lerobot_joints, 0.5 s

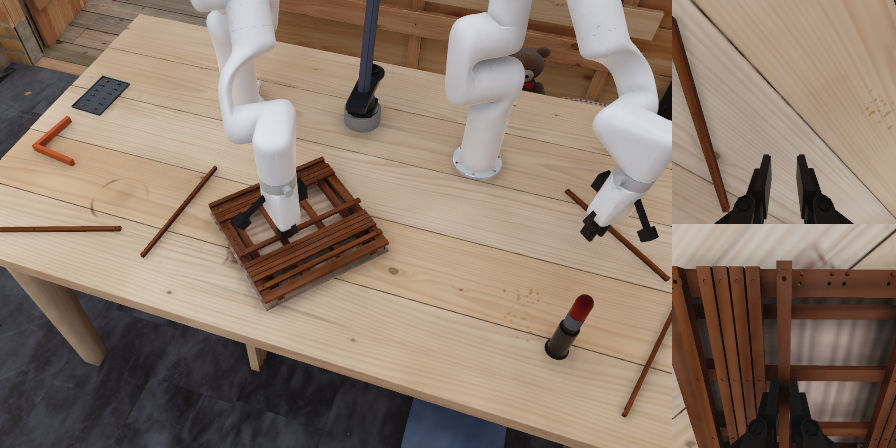R joints 45 19 -10 119 6 42 -108, 471 -34 76, -1 1 -100, -65 -76 0, 11. L joints -34 -8 -23 148 7 43 -13, 272 611 99, 7 -12 -99, 73 -67 14, 26. Camera 1209 348 1122, -59 -21 -78, -32 95 -1
{"right_j1.pos": 44.9, "right_j2.pos": 19.3, "right_j3.pos": -9.8, "right_j4.pos": 119.4, "right_j5.pos": 6.1, "right_j6.pos": 41.8, "right_j7.pos": -108.2, "right_grip.pos": 12, "left_j1.pos": -33.6, "left_j2.pos": -7.7, "left_j3.pos": -23.0, "left_j4.pos": 147.9, "left_j5.pos": 6.6, "left_j6.pos": 43.0, "left_j7.pos": -13.4, "left_grip.pos": 29}

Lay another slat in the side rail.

{"right_j1.pos": 44.9, "right_j2.pos": 19.3, "right_j3.pos": -9.8, "right_j4.pos": 119.4, "right_j5.pos": 6.1, "right_j6.pos": 41.9, "right_j7.pos": -108.2, "right_grip.pos": 0, "left_j1.pos": -40.0, "left_j2.pos": -1.8, "left_j3.pos": -28.9, "left_j4.pos": 149.8, "left_j5.pos": -0.8, "left_j6.pos": 31.6, "left_j7.pos": -17.9, "left_grip.pos": 29}
